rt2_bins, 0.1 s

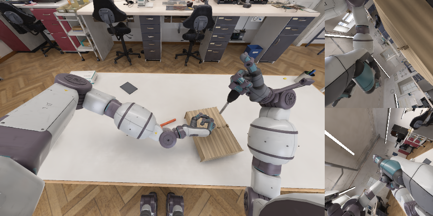R 420 -224 478, -61 75 27, 79 59 15, 0, tips 86 116 98, 31 45 89, 7 37 75. L 480 -234 220, 84 -54 11, 54 84 -5, 0, tips 24 -51 133, 28 -66 135, 9 -56 79. Base. Camera 165 2 714, 59 1 -81, 2 -100 0

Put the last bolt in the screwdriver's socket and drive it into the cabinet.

0 128 128 128 128 128 128 255 128 128 128 128 128 128 128 128 128 125 120 132 131 122 123 255 128 128 128 128 128 128 128 128 128 128 128 128
